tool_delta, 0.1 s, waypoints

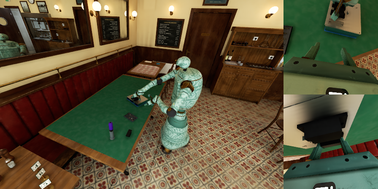R -74 930 1464, -47 71 52, -74 0 -67, 57. L 111 886 1240, -48 71 52, 74 0 67, 70. Base. Camera 996, 2 52 86, 100 -4 0

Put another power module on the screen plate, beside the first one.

R502499500500500500490 L500500500499501501500 B500500500
